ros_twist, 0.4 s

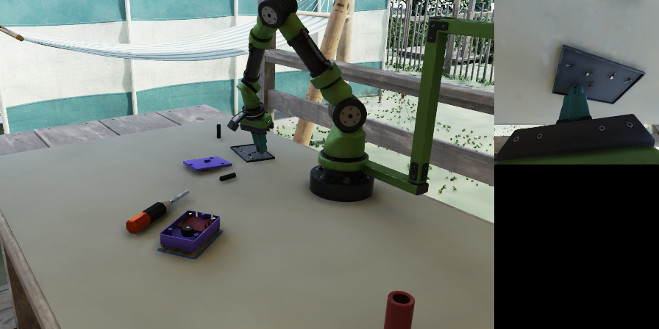R 26 -334 27, -30 -9 -95, 30 -95 0, 2. Camera 923 905 548, -53 -77 -35, -83 56 1

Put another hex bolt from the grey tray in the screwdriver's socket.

twist: {linear: {x: 0.135, y: 0.050, z: 0.059}, angular: {x: 0.10, y: 0.01, z: 0.13}}
gripper: {position: 0.003}
